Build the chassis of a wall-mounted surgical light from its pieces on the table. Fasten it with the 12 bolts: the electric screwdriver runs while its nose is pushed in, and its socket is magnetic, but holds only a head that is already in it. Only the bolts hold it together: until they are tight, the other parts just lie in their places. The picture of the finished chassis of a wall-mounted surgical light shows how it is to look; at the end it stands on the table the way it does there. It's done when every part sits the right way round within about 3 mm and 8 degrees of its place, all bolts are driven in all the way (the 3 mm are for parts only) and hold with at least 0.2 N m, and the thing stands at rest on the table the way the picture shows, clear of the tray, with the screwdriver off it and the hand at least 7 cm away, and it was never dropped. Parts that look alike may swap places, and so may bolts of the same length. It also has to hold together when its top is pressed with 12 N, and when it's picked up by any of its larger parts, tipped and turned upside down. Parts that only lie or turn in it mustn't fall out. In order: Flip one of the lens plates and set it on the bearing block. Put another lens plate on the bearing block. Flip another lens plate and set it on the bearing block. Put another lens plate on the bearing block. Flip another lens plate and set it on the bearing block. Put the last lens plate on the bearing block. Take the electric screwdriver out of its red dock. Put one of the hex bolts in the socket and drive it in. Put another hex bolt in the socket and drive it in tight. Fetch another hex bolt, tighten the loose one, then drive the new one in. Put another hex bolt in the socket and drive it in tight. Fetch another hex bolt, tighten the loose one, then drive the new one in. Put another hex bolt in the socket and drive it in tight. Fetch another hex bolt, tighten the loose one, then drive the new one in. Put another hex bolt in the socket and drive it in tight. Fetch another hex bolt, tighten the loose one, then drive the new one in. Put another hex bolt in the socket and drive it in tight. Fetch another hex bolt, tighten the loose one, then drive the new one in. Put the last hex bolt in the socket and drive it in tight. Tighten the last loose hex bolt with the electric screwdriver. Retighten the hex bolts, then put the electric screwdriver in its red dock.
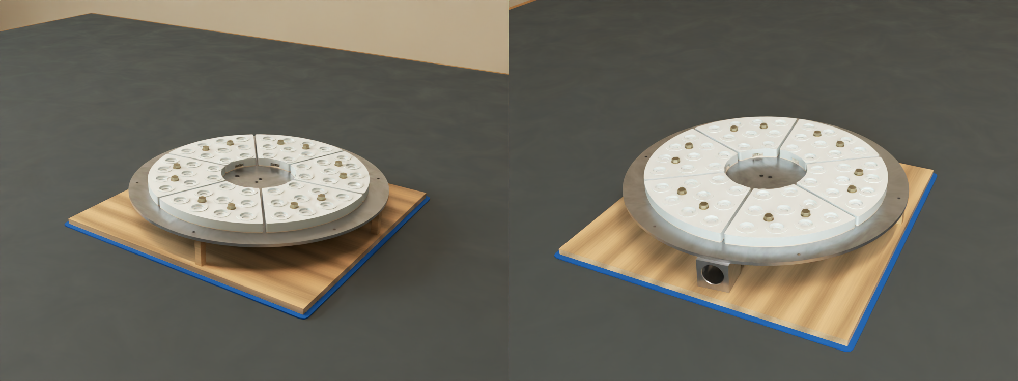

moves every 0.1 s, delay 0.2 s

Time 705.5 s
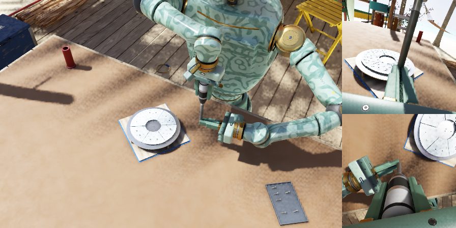C549 R527682430501600500414501551033e480625486 L526714430408508539539501592002e647695421

R501501501
R501499501 L500498501500500501509
R500498501
R500498501
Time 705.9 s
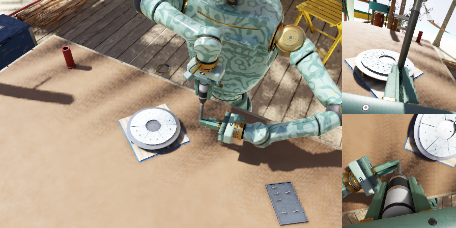C549 R527682430501600500414501551033e480625486 L526714430408508539539501592003e647695421

hold
hold
hold
hold
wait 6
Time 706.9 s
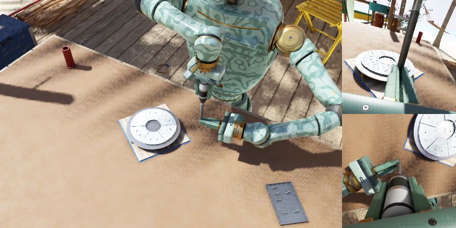C549 R527681430501600500414501551033e480625486 L526714430408508539539501592002e647696422

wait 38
L500499500500500500514
L500499500500500500507
hold
L501500501500500500497
